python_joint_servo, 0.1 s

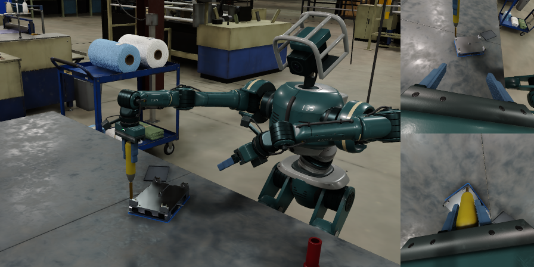R joints 95 29 -80 42 -97 101 12, 621 -319 223, 0 -1 -100, 1 -100 1, 34. L joints -63 142 65 88 155 -52 -63, 512 48 296, 1 -78 -63, -100 -2 0, 90. Torso joints 331. Base. Camera 1440 791 816, -68 -65 -34, -70 72 3
right.servo_j([1.654, 0.508, -1.390, 0.733, -1.692, 1.767, 0.207])
right.gripper.move(0.034)
left.servo_j([-1.104, 2.483, 1.134, 1.531, 2.714, -0.902, -1.103])
left.gripper.move(0.090)
torso.move(0.331)
base.move(0.000, 0.000, 0.000)

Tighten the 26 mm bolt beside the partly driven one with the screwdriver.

right.servo_j([1.644, 0.511, -1.391, 0.737, -1.691, 1.759, 0.210])
right.gripper.move(0.000)
left.servo_j([-1.105, 2.485, 1.135, 1.527, 2.715, -0.904, -1.103])
